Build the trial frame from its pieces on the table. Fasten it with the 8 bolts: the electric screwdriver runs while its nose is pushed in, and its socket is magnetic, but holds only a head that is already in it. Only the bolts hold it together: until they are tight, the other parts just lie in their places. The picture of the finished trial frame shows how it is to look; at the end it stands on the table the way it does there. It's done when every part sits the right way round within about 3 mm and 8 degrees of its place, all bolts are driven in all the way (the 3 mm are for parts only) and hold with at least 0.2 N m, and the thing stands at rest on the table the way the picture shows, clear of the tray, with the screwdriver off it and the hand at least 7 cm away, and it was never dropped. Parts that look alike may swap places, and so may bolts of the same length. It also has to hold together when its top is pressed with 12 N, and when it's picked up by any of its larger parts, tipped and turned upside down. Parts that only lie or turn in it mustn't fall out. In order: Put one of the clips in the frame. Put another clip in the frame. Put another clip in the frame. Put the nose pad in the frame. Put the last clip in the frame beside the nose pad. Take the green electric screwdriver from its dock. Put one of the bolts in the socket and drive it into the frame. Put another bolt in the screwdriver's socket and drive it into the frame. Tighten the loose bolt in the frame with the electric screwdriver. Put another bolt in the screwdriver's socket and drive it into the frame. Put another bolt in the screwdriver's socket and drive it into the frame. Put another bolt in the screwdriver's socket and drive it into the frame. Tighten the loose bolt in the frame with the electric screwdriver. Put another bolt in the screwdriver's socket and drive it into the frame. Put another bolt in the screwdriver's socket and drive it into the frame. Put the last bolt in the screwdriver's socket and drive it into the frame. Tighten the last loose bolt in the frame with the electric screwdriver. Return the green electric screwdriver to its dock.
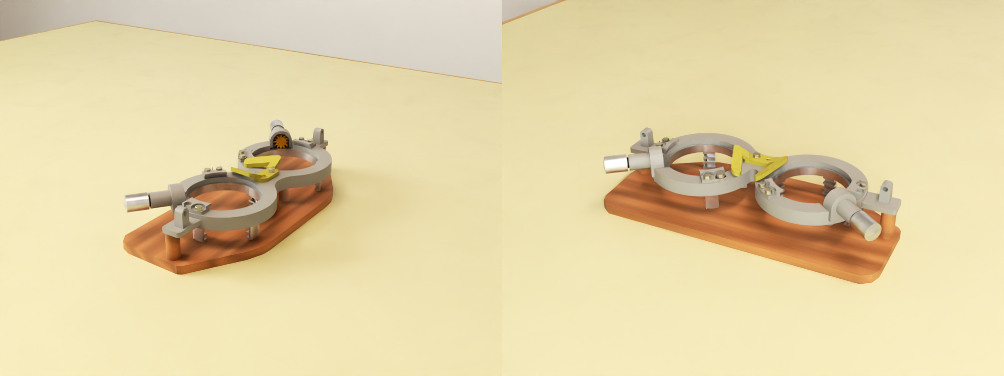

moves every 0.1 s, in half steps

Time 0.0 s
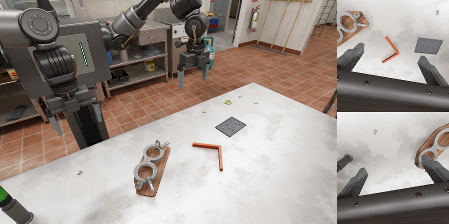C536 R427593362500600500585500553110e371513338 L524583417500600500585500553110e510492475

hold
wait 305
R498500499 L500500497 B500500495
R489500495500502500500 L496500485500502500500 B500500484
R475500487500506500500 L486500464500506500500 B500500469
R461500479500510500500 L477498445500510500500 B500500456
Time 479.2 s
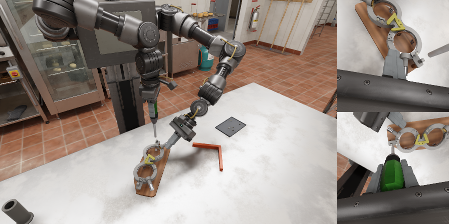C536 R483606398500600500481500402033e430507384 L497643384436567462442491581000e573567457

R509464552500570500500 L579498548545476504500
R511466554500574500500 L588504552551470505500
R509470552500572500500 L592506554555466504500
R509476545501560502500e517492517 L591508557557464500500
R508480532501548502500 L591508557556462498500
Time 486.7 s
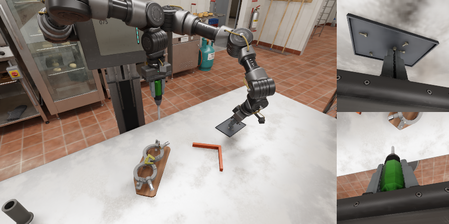C536 R487596415500600500416500446033e435505389 L580655434470591528427497432002e579555460

R498498501 L445474491474522516500
L422476487464532522500
L402480485455540524500
L392484483450544524500
L392484480447544521500
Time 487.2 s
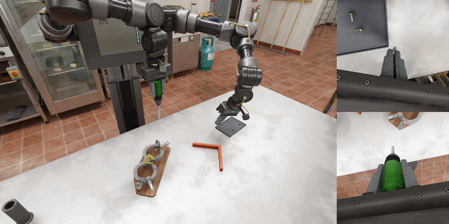C536 R487596415500600500416500446033e435505389 L558650430460591507413464465002e587552477

L391484479443544516500
L391484479441542513500e510512546
L391486481439542511500
L388488484438540507500
L387486482434538502500
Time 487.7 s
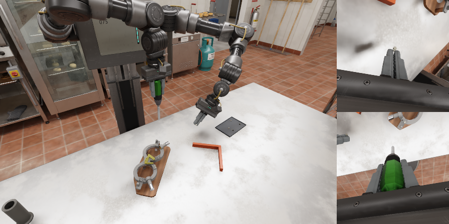C536 R487596415500600500416500446033e435505389 L529646425447582478415453525002e589556488

L391484481435536500500
L394484479436534496500e490540500
L396484478438532491500
L403484477444526489500
L414484475453518490500
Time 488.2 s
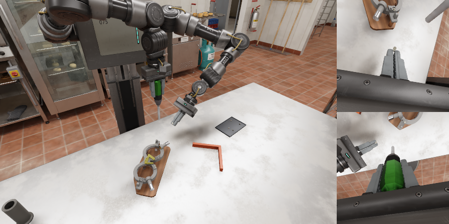C536 R487596415500600500416500446033e435505389 L501641419441566453428485568002e586568487

L432486478466512494500
L449488480479508497500
L470492486490504498500
L482496491
L492500496
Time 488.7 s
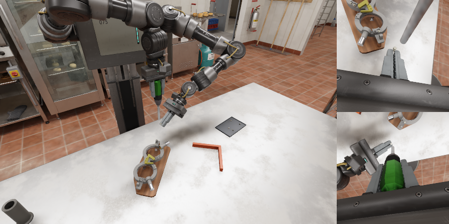C536 R487596415500600500416500446033e435505389 L489639414440559446433500574002e582575483

hold
L500500500
hold
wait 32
R500500500
R502504499
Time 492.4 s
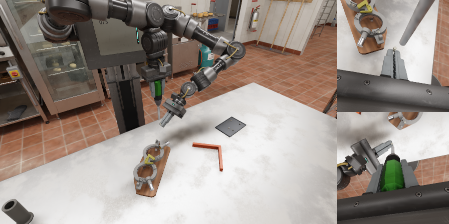C536 R487596415500600500416500446033e435505389 L489639414440559446433500574002e582575482

R502510496
R502514493
R505516493
R503514495
R502508499 L500498500
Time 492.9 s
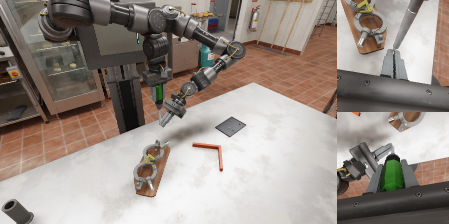C536 R488600413500600500416500446033e436508388 L489639414440559446433499574002e582575482

R500502500
R500500500
hold
hold
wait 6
R498500501500496500500
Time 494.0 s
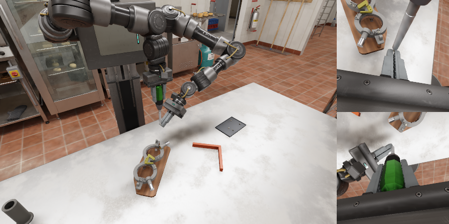C536 R488601413500600500416500446033e437509388 L489639414440559446433500574002e582575482

R500500500500482500500
R500500500500462500500
R500500500500432500500
R498500501500408500500 L498498501
R498500501499398498500
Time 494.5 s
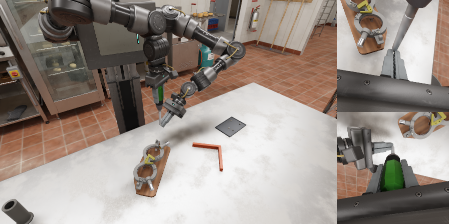C536 R488601413500600500450500413033e437507390 L489639414440559446433500574002e582575482

R500498500499398498500e503474516
R500498500500400500500
R500498500500400500500
R500498500499402498500
R500498500499410498500
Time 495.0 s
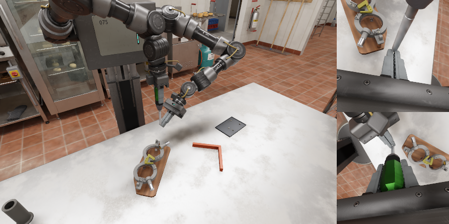C536 R488602413500600500549500413033e438501393 L489639414440559446433500574002e582575482

R498498501499432498500
R498496501499452498500
R500496500500476500500
hold
R500498500
